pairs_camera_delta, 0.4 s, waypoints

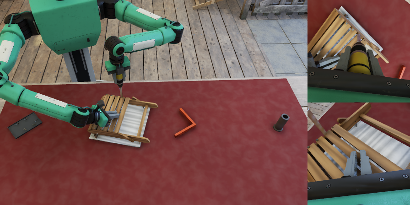R -192 60 1298, 64 -2 77, 61 61 -50, 8. L -171 -115 1287, -1 63 77, 92 -30 26, 34. Base. Camera 1136, 1 -64 -77

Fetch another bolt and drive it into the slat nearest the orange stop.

R: position x=+0 y=+1 z=+2 rotation rx=+0.0 ry=-0.1 rz=+0.1 grip=+1 | L: position x=+1 y=-9 z=-10 rotation rx=-0.3 ry=+0.2 rz=-0.2 grip=-33 | base forward=+0 left=+0 turn_left=+0.0
